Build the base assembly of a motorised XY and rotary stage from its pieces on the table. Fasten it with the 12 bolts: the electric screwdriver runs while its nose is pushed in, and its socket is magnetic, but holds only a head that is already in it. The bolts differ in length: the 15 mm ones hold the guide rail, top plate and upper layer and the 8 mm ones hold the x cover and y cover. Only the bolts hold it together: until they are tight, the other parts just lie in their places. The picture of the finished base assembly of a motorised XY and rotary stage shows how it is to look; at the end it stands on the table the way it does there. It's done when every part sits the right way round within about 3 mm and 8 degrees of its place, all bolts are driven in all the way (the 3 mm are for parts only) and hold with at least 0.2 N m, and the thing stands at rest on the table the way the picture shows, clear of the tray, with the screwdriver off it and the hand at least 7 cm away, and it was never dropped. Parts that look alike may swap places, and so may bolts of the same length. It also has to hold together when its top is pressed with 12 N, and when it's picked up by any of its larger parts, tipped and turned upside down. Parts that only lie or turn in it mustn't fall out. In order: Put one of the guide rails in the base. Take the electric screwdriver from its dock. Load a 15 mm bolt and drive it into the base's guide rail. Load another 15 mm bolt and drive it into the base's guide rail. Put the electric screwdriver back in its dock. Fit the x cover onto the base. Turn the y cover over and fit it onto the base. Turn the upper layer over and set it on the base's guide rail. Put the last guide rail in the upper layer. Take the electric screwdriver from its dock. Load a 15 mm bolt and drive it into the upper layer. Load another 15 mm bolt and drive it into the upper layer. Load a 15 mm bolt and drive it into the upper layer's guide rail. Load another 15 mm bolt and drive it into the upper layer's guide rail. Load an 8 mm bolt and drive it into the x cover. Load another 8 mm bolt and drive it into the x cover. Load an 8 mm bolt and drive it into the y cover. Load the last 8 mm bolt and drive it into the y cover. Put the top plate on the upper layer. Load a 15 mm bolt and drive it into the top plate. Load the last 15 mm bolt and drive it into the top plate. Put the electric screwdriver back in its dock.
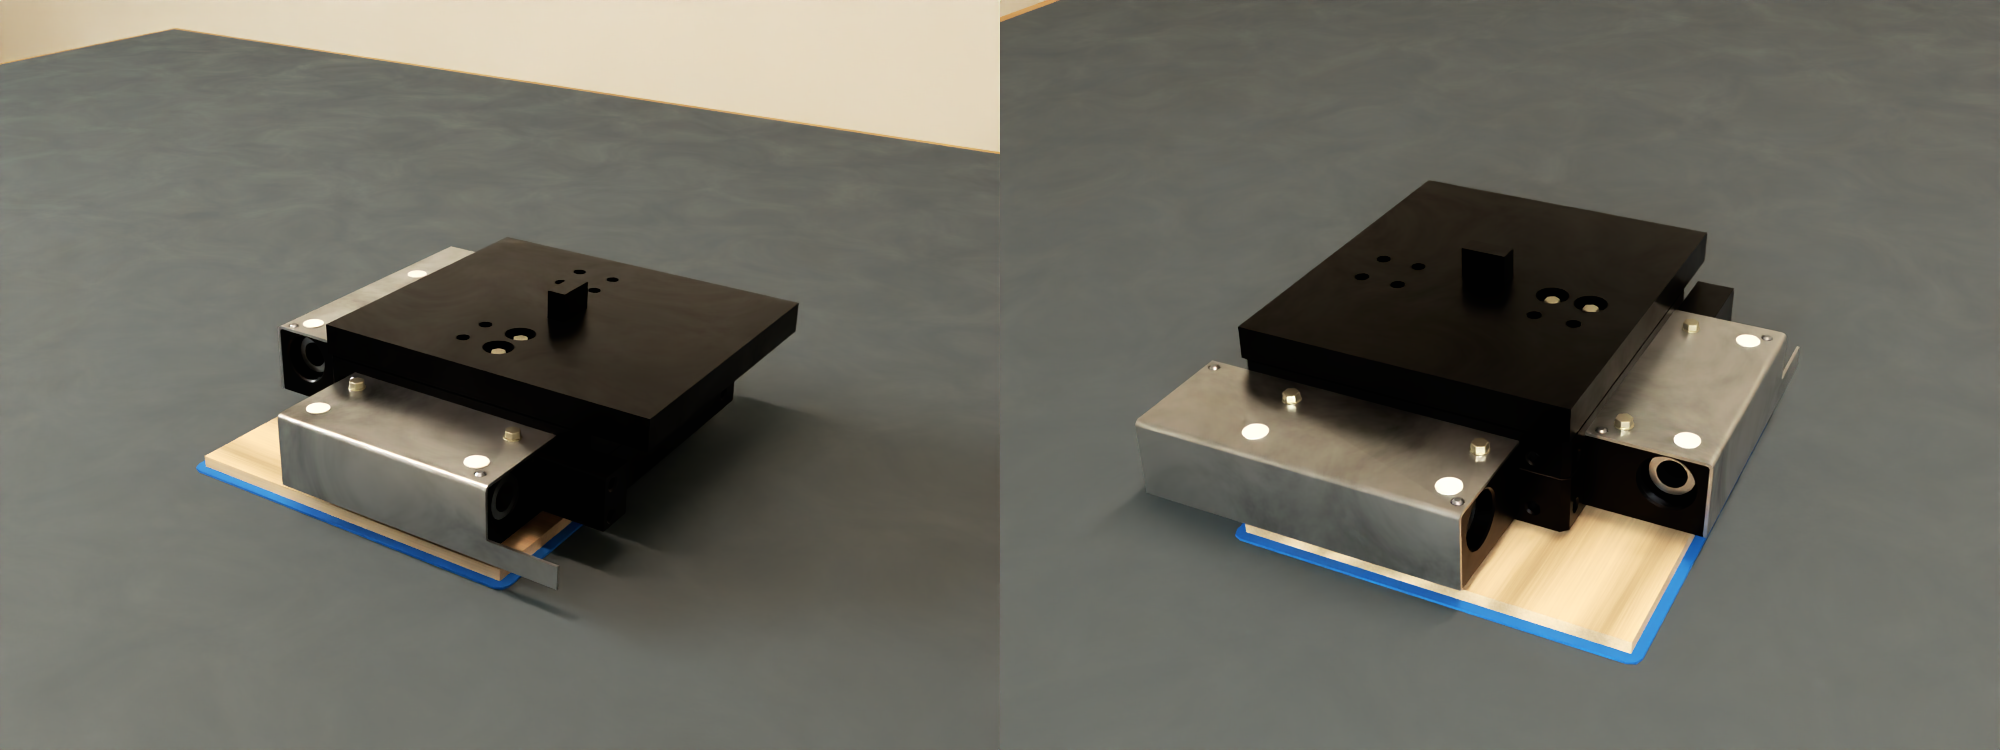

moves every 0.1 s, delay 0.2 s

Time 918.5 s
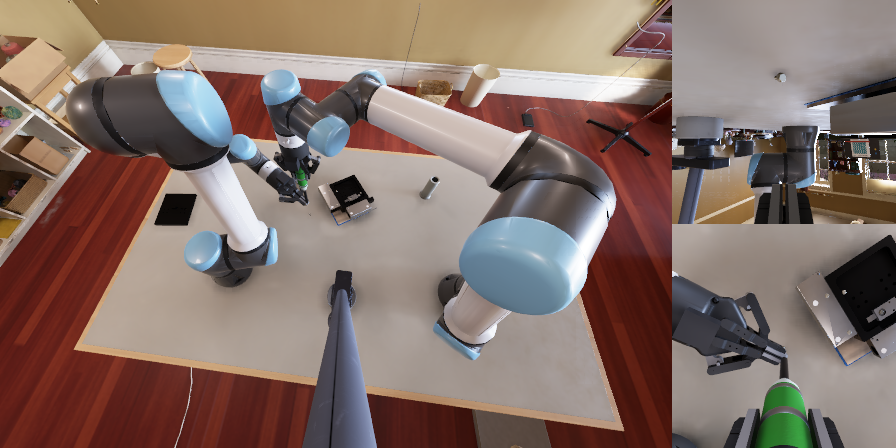C565 R473647357500600503599500488031 L471691358577530443560499580001

R500499501 L500500500
hold
hold
R500495499
R500491499
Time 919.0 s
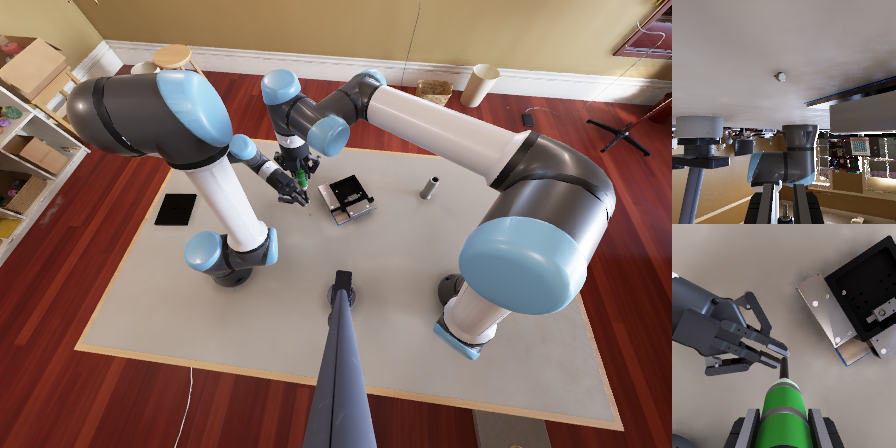C565 R473647357500600503599500488031 L471691358577529443560499580012

R500488500
R501488500
R500492500
R500497500
hold
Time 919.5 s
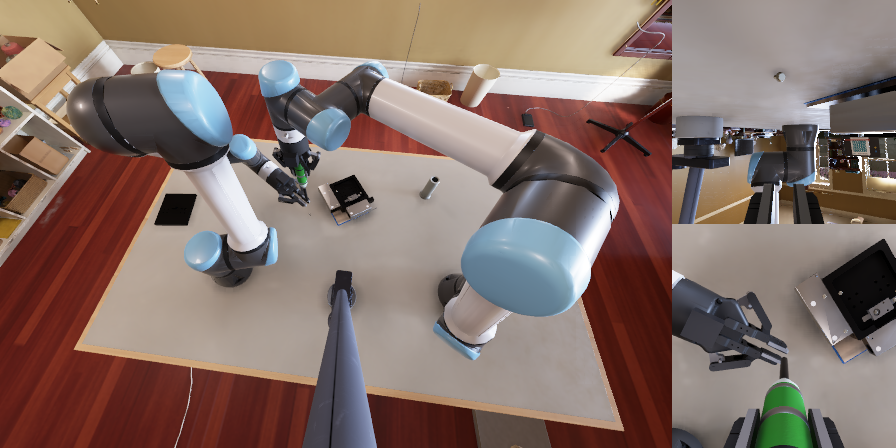C565 R473642357500600503599500488031 L471691358577529443560499580012

hold
hold
hold
hold
hold
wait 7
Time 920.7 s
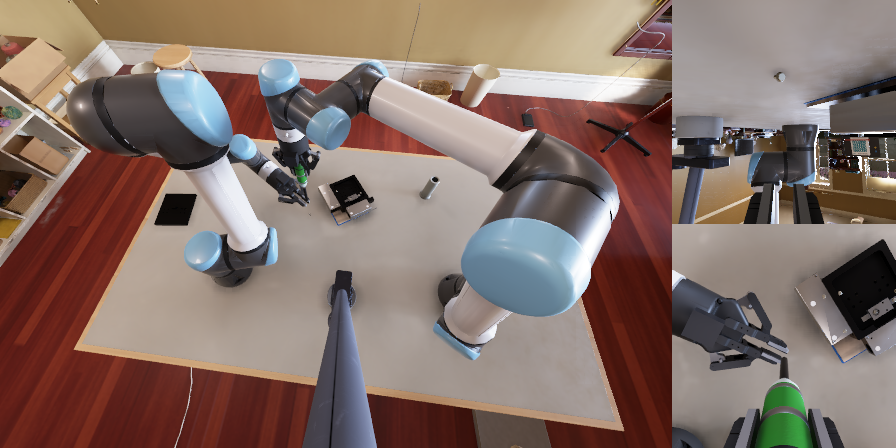C565 R473642357500600503599500488031 L471691358577529443560499580012

hold
hold
hold
hold
hold
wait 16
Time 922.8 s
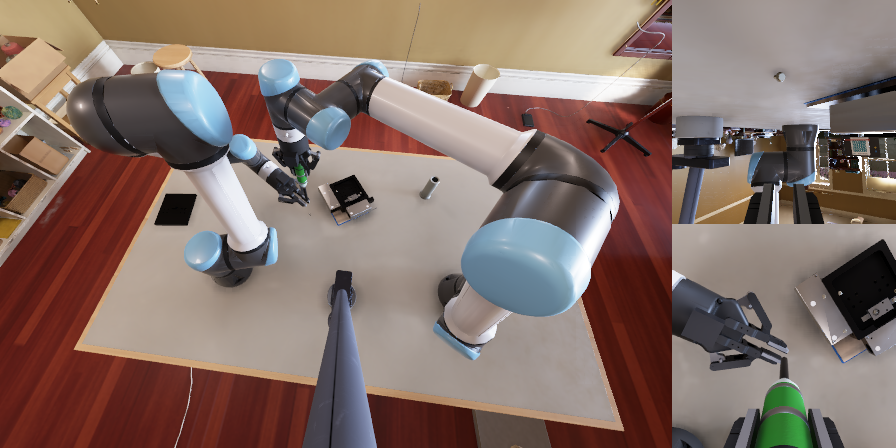C565 R473642357500600503599500488031 L471691358577529443560499580012

hold
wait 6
R504496500
R510491500
R520488500
R533488501
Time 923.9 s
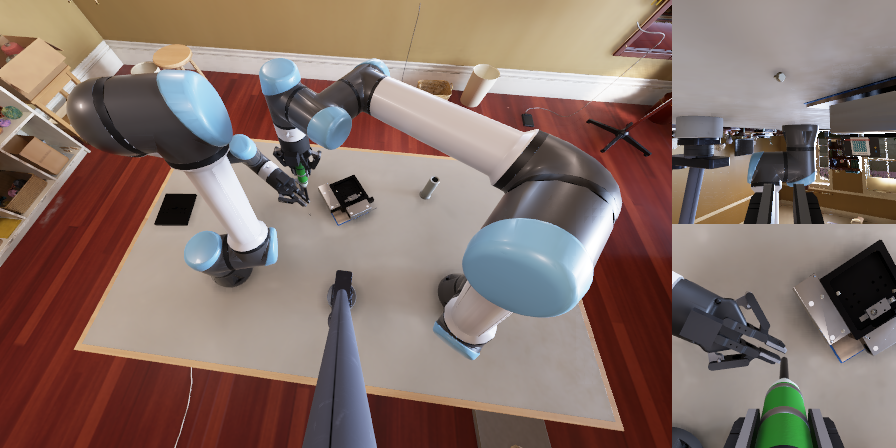C565 R475641357500600503599500488031 L471691358577529443560499580012

R542494501
R546504501
R547513500 L498499502
R545519500 L494498504501501500497
R541524500 L491497506505504499500
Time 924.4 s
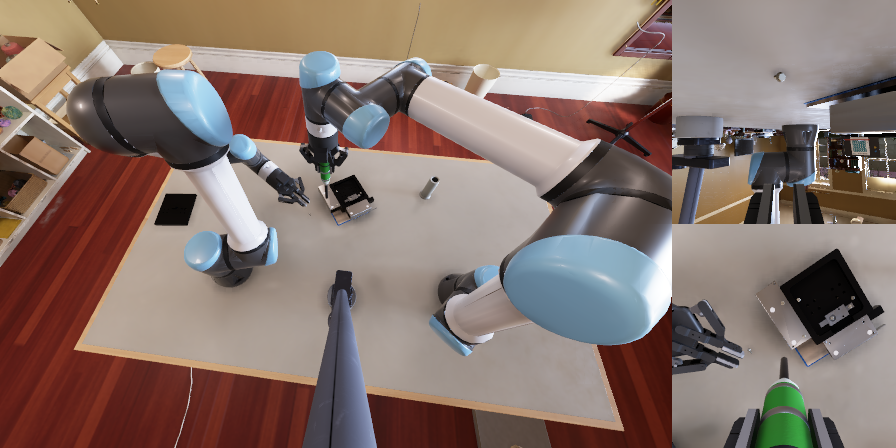C565 R495640357499600502599501488031 L471691358577529443560499580012

R533529500 L490497507511508497500
R524528500 L493499505518514494500
R514523500 L498503500524520491500
R506514499 L502505497527523489500
R502507499 L503506495527524489500
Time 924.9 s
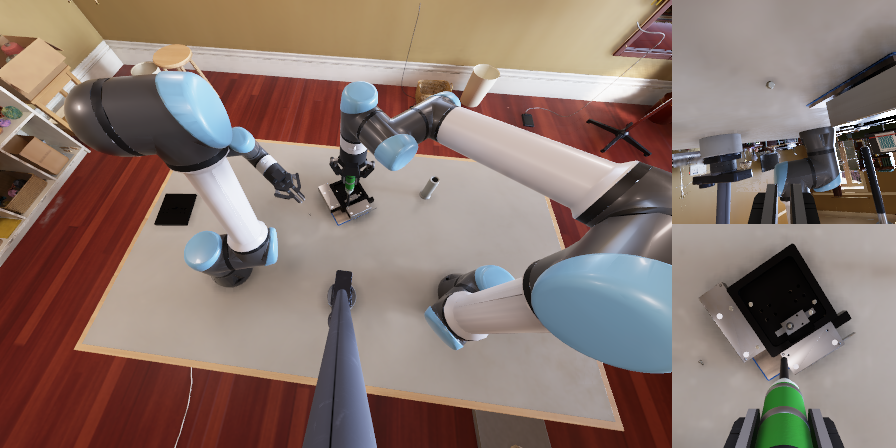C565 R513654357500600502599500488031 L466690361570537438571479567008

L503505496526525489500
R500500500 L503505496526526488500
L503505497525526488500
L503505496524527488500
L502505496523528489500
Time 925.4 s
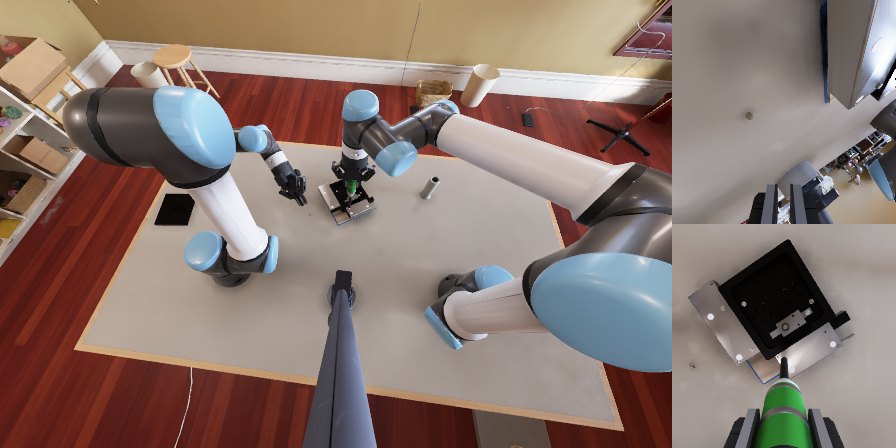C565 R514657357500600503599500488031 L468693359549556434580441509008

L502505497522529489500
L503505497521529489500
L503505497520530488500
L503505497519530489500
L503505497519531490500
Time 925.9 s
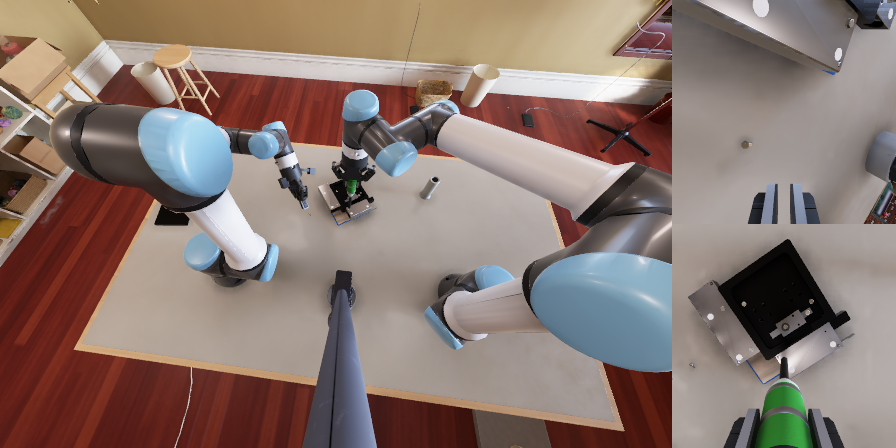C565 R514657357500600503599500488031 L470696357529575440552435444008

L503505496518531491500
L503504497518532491500
L503504498517532491500
L503505497517533492500
L503505497516533493500
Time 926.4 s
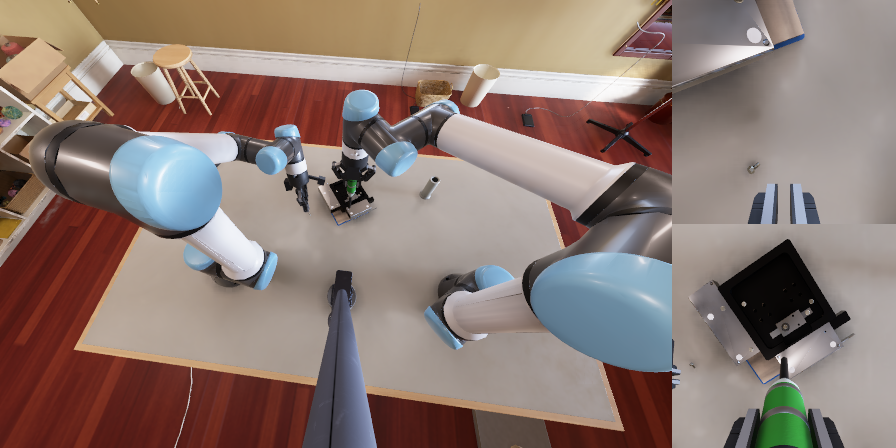C565 R514657357500600503599500488031 L471698356512589456495456410008

L503505497515533494500
L503505498515532495500
L504505498515533496500
L504505497515532497500
L503505497514531498500
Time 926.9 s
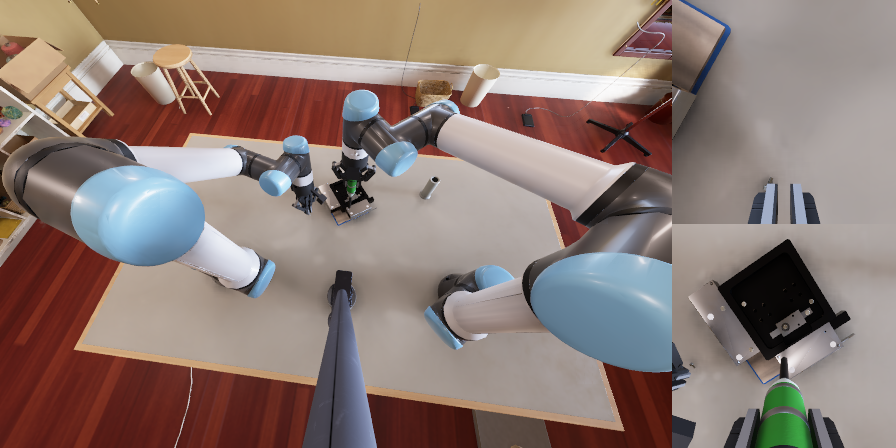C565 R514657357500600503599500488031 L473701354502598479437485424008

L502504497512526498500
L501502498508517499500
L501501498504509499500
hold
L500500500500501500500
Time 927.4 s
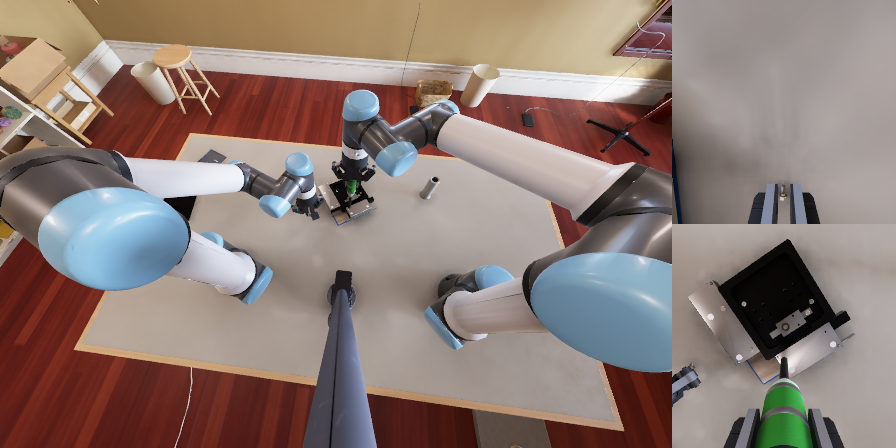C565 R514657357500600503599500488031 L474703353500600499409500459008

hold
hold
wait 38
R500501500
R500503500
R500505500
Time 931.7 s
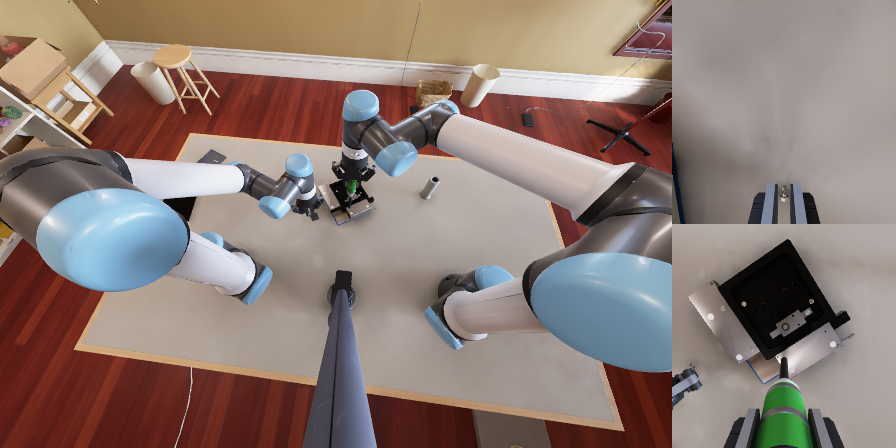C565 R514657357500600503599500488031 L474703353501600500408500461008

R500505500
R500505500
R500505501
R500506500
R500505500
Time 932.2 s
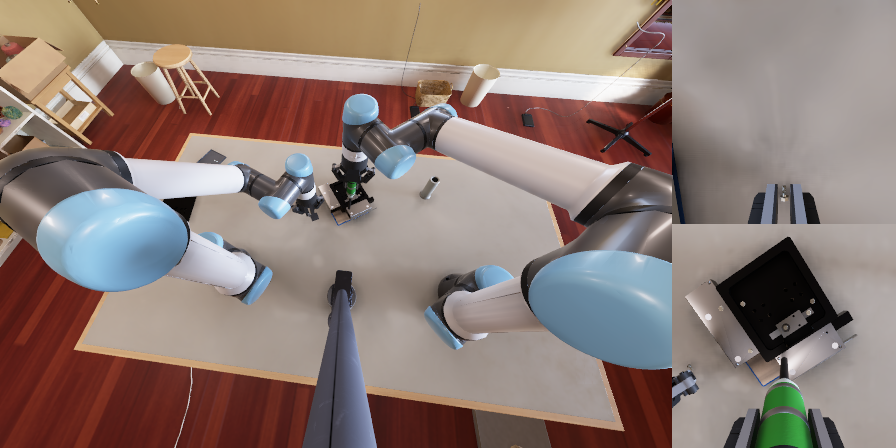C565 R514660357500600503599500488031 L474703353501600500408500461008

hold
hold
R500504500
hold
R500504500
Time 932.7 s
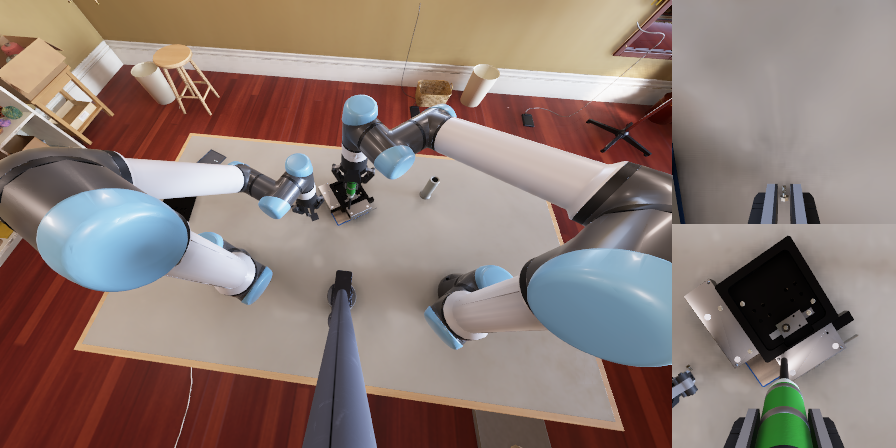C565 R514660357500600502599500488031 L474703353501600500408500461008

hold
R500505500
hold
hold
hold
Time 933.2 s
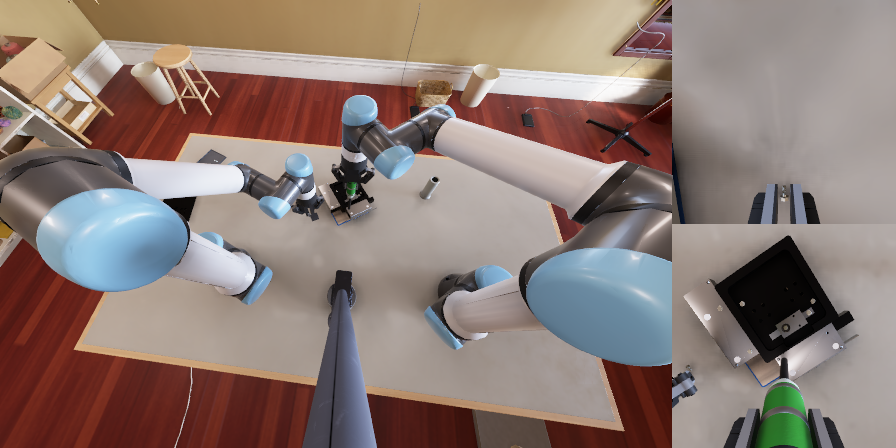C565 R514661357500600502599500488031 L474703353501600500408500461008

hold
hold
hold
hold
hold
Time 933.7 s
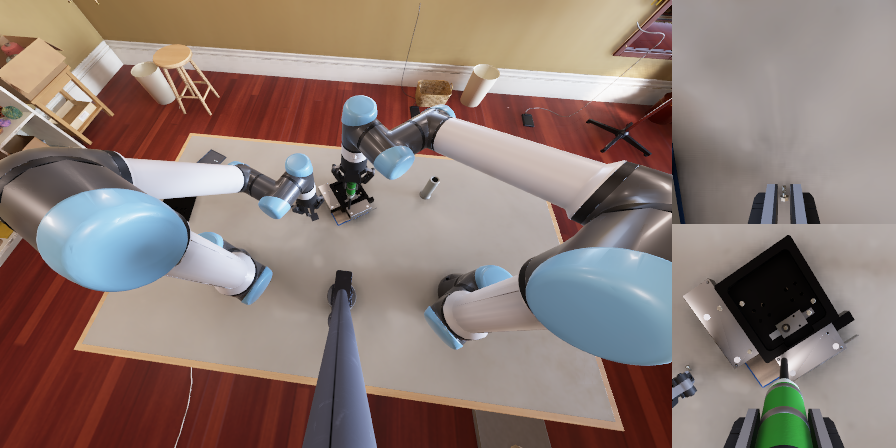C565 R514661357500600502599500488031 L474703353501600500408500461008

hold
R501504500
hold
R500505500
hold
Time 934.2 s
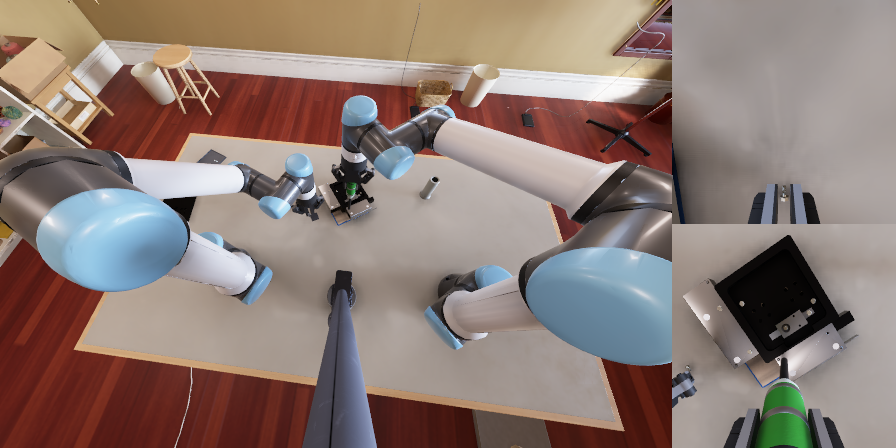C565 R514661358500600502599500488031 L474703353501600500408500461008

hold
hold
R501505500
hold
hold
